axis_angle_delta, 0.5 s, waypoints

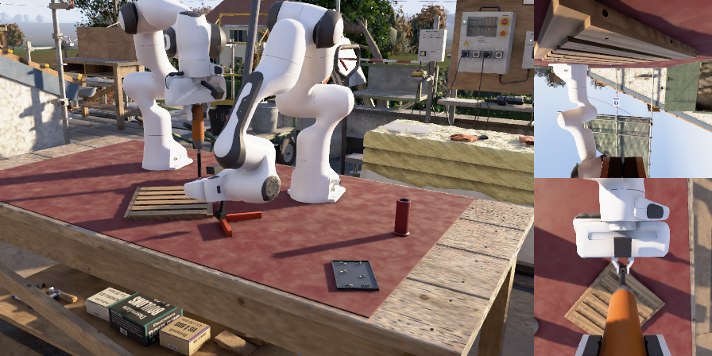R 449 189 1083, 1 6 -100, 98 -18 0, 34. L 451 201 883, -17 -97 -15, 99 -17 0, 2. Camera 1625 1195 1341, -80 -52 -28, -55 84 1

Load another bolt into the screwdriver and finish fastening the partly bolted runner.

right position: 0.0 0.0 -0.9; rotation: -0.66 -0.73 0.19 0.1; gripper: 2.5
left position: 0.0 0.0 0.1; rotation: -0.87 -0.38 -0.32 0.1; gripper: 0.0
